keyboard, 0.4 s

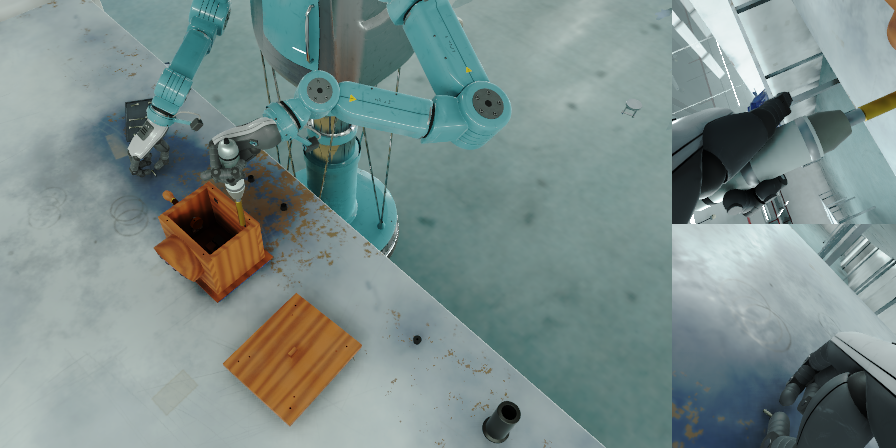R -436 1034 918, -3 100 -3, -77 -5 -63, 3, tips 17 34 106, 18 60 108, 6 44 74. L -174 687 559, -23 37 -90, 97 8 -22, 0, tips 64 -97 78, 21 -30 75, 5 -29 63. Base. Camera 1042, 1 80 59, 100 -1 0

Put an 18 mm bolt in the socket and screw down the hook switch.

R> d1 f12 s1 x1 index 0 -1 0
